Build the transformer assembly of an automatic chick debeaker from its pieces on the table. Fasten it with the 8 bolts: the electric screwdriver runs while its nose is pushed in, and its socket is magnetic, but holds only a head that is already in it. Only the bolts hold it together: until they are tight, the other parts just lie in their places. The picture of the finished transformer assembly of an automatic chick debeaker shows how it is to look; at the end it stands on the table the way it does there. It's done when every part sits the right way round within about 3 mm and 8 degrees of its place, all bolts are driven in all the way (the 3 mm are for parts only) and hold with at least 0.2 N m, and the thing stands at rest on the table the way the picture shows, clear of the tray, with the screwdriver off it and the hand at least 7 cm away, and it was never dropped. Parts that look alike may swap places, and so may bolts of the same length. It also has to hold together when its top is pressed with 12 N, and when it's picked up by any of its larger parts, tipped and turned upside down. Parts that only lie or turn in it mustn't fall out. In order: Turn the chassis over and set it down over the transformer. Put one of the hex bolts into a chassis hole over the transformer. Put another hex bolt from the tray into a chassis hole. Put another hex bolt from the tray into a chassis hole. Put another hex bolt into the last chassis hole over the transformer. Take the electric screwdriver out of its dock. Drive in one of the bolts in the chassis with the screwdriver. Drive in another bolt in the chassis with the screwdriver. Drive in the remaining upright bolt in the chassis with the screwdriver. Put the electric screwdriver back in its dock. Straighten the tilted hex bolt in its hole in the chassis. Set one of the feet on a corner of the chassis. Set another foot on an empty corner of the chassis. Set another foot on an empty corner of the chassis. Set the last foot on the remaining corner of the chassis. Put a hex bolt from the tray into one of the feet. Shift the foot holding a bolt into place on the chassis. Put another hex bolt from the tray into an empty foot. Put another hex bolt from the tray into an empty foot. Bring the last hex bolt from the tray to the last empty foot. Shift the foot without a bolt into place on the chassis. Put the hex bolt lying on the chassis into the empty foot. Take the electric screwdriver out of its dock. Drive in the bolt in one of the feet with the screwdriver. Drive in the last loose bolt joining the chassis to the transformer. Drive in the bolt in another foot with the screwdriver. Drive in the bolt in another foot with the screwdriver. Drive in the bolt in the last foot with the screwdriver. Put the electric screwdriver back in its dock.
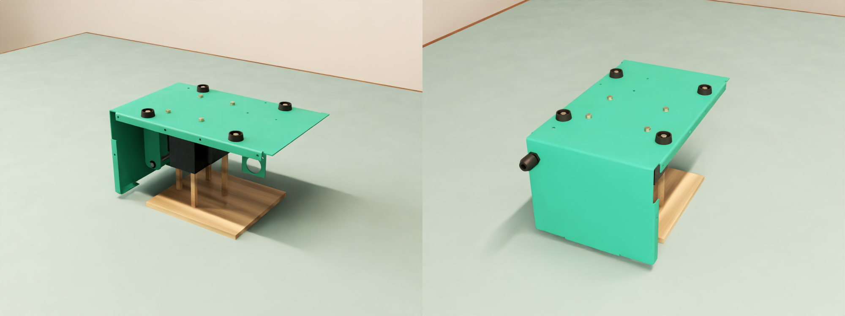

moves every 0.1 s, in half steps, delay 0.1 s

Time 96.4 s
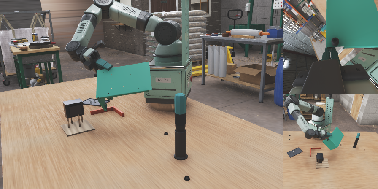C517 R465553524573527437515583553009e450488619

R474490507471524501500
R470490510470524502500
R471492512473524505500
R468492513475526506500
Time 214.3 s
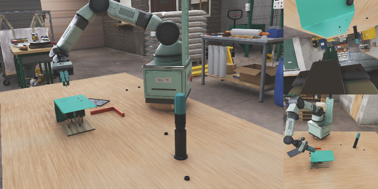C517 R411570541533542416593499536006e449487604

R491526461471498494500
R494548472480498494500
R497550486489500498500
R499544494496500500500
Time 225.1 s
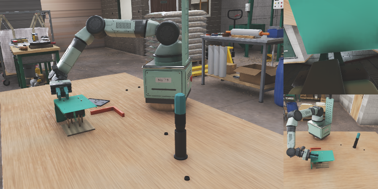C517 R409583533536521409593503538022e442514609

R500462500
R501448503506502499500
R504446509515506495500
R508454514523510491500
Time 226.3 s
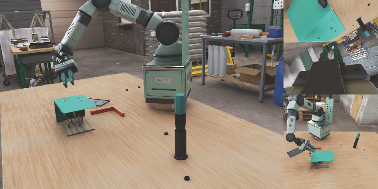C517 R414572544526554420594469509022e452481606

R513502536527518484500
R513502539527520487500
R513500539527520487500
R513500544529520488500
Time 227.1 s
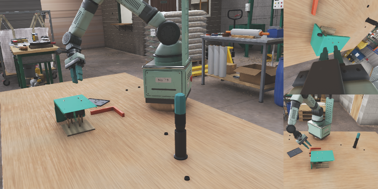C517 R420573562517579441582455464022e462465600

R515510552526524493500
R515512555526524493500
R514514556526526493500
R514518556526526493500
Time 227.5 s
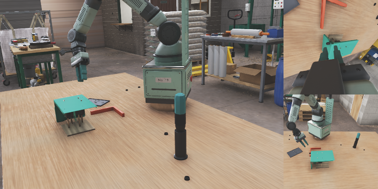C517 R423576574512588454570460441022e466460597

R516522557525526494500
R518528558524528496500
R517532560524528499500
R517536560524528499500
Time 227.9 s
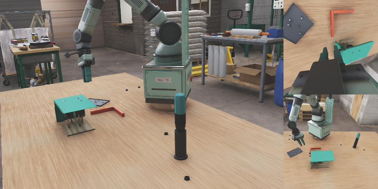C517 R426581587507595469554470421022e468459594

R517542560523528501500
R518548561523530501500
R518554561523530501500
R518562561523528501500
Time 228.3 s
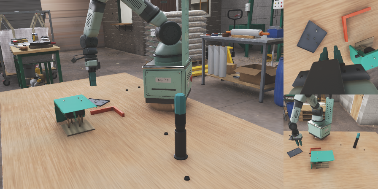C517 R431592601502599487532487406022e465462592

R518574554521524501500
R514582545516520501500
R509574527512514500500
R504560512
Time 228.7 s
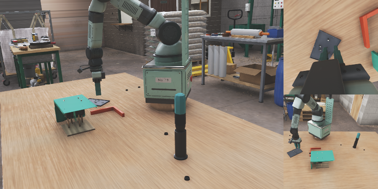C517 R434609611500600499517499401022e456474594

R502544504
R500530500500500500500
R498516499
hold
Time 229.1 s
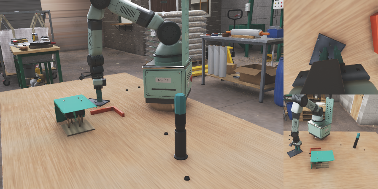C517 R434616612500600500517500401022e452479597

hold
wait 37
R500500500500500500496
R500502500
R501504498500500500496
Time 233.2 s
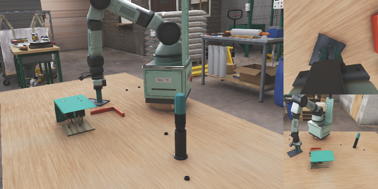C517 R434616612500600500517500401018e452479598

R501506498500500500496
R500510500500500500496
R500510500
R500508500500500500497
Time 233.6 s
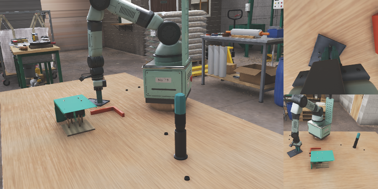C517 R434618611500600500517500401012e452480598

R500504500
R500502500500500500497
hold
hold
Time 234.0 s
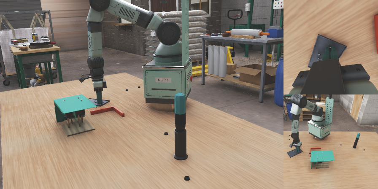C517 R434619612500600500517500401006e451481599

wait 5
Re499502487
hold
hold
hold
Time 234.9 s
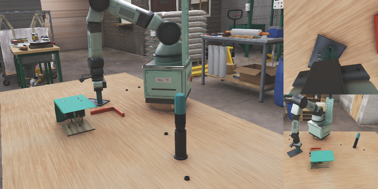C517 R434619611500600500517500401006e451482597

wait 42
R500492500
R500482500
R499464497
R499446494497498501500
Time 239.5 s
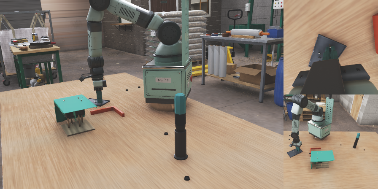C517 R434617612500600500517500401006e452480596

R496430483494492501500
R492414467490486501500
R491414450485480502500
R490420437480474502500
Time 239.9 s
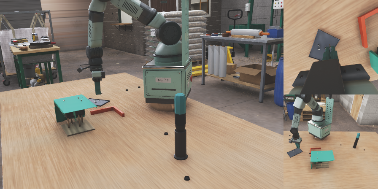C517 R433599606499600494524495403006e463465590

R487428430477470502500
R486436428477470502500
R488446429477470502500
R488454429476470504500
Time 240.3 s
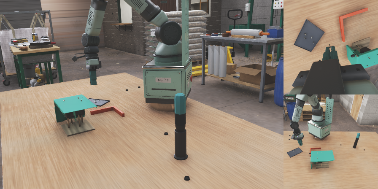C517 R431585593500598480542482411006e469458589

R487460430475470506500
R487468430477472507500
R488476433476474508500
R487480430475472510500
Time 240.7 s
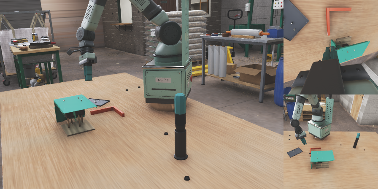C517 R428576576503592462564469430006e472455592

R488484433475474510500
R488488433476474511500
R488492436475474513500
R487496435474476515500
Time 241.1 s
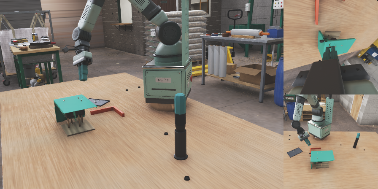C517 R425573561505584446579464451006e469458594

R486498439474478515500
R486500439473478516500
R487500442475478517500
R487500445474480519500
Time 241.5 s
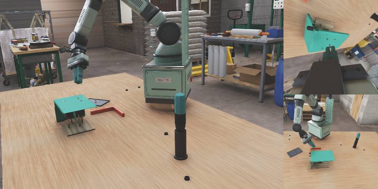C517 R422572547507573432590466473006e463464598

R486498447474480519500
R484496450474480522500
R486492451474482522500
R486490455474484522500
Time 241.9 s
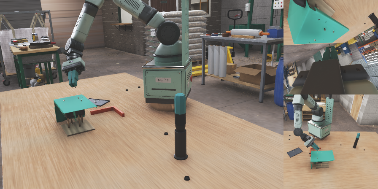C517 R419572537508561421597476491006e459469600

R486492455472484522500
R486498458473486521500
R487516461475488517500
R489538469477490514500
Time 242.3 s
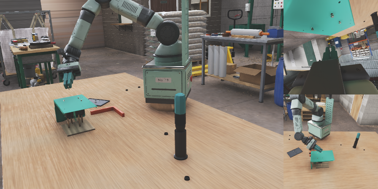C517 R416570527509546412599491506006e453478604

R493548481485494509500
R496546491492498505500
R499538497
R500530500
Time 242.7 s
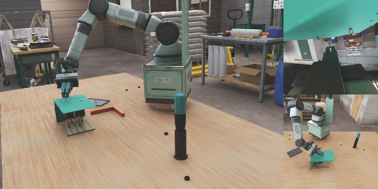C517 R415581522511536407599500512006e446494605

R499518502
hold
R500500500
hold
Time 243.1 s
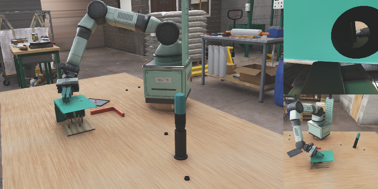C517 R415584522511536407599500512006e445496606

Re499504509
hold
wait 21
R500502500
R500504500497502501500
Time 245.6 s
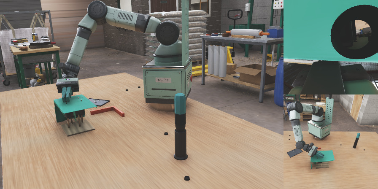C517 R415584522511536407599500512006e445496607

R500506500
hold
R500504500
R500506500
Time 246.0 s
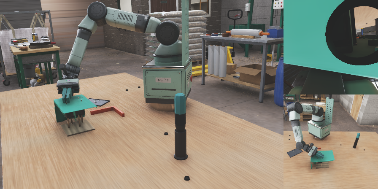C517 R415585522510535407599500511006e445498607

R500506500
R500504500
hold
hold
hold
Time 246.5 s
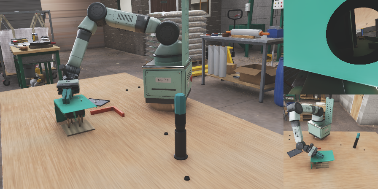C517 R415585522510534407599501511006e445499607

hold
Re499506509
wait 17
R500502500
hold
R500502500500500500506
hold
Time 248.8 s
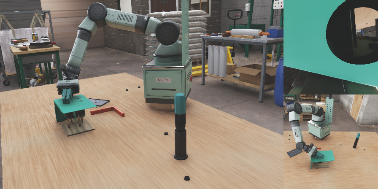C517 R415585522510534407599500511006e445499609

hold
hold
R501498498
R500496500
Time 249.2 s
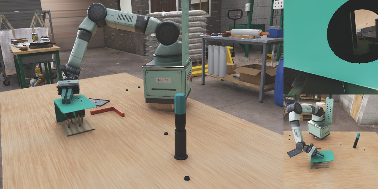C517 R415586522510534407599500511012e445499609

R500492500500500500510
hold
hold
hold
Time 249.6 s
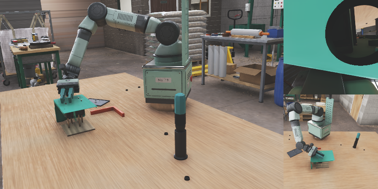C517 R415585522510534407599500511022e445498609

hold
hold
hold
Re500506512
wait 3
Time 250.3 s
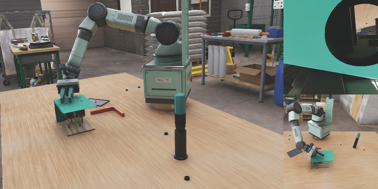C517 R415585522510534407599500511022e445499610

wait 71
R500490500
R500478500
R503462499500498500500
R507446497502496501530
R521432489506486502500
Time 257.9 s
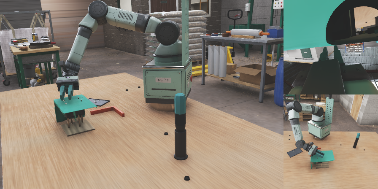C517 R415578522511534407599501512022e447492610

R535424482509474501500
R545428477511468502500
R548440476512466503500
R551448475512464503500
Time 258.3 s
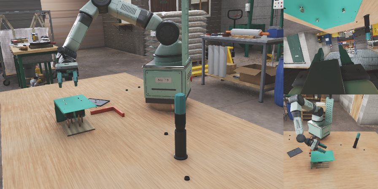C517 R422565519524540412596501527052e451481604

R550458477511466505500
R550460477512464507500
R550462477512464507500
R549466479510464506500
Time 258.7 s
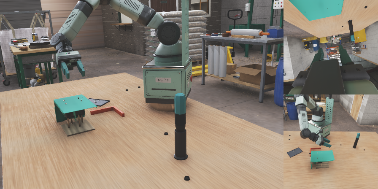C517 R434553513547550427584501554052e458471591

R547470478510464506500
R547472478511464509500
R547476478508464510500
R547478478508464510500
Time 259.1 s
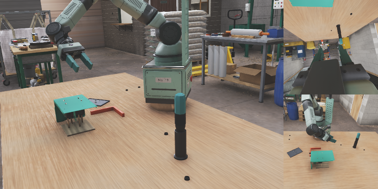C517 R443548509559558444569500573052e461468584

R546482479508466510500
R546482479507466511500
R545486481507466511500
R544488478504464512500
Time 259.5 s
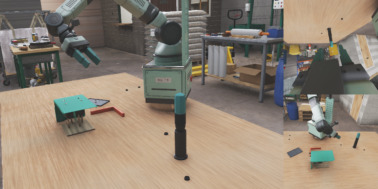C517 R453543505566566464547500588052e465465576

R544492478504464512500
R542494479504464512500
R542496479503464514500
R542498479501466513500
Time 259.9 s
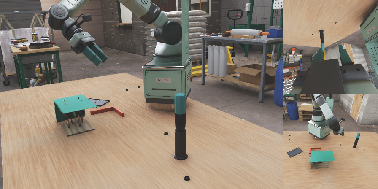C517 R463541500567573485521500598052e470464567

R542498479501466513500
R543498477501464513500
R541498476499464513500
R538500477499466513500
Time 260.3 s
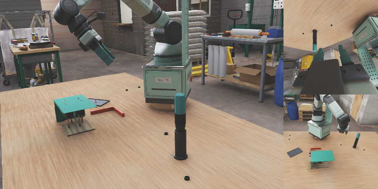C517 R472541495561579503495500600052e475464559

R539500475499466513500
R541500476496464514500
R541502476494464513500
R539502475495466511500
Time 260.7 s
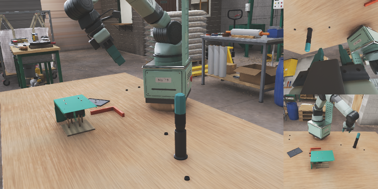C517 R481541490550585516468500595052e481464552

R538502474495464511500
R538502474493464512500
R540502473493464512500
R538502474491466511500
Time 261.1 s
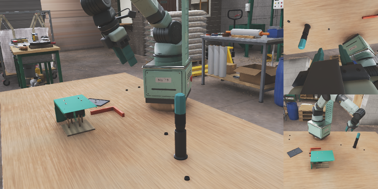C517 R490541484534591525441500581052e488463545

R539502472491466511500
R539502472492466509500
R539502472490466508500
R540500471489464507500
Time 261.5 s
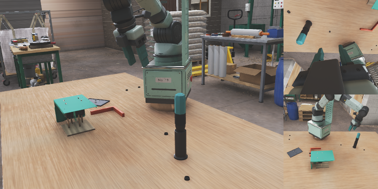C517 R498542479522594526424500566052e493463541

R540500471489464507500
R541500469489464507500
R540500471487466506500
R540500471488466504500
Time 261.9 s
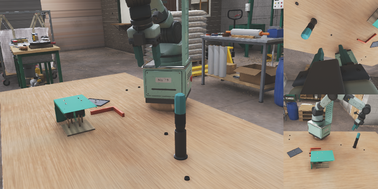C517 R508542471509597522408500539052e500463537

R541498469488466504500
R541500469486466503500
R540502471486466503500
R543506470486464500500
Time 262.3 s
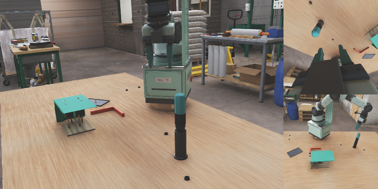C517 R516542465502599513401500514052e505463535

R544512468486464500500
R541526469487466499500
R540542471488468500500
R529556480491478499500
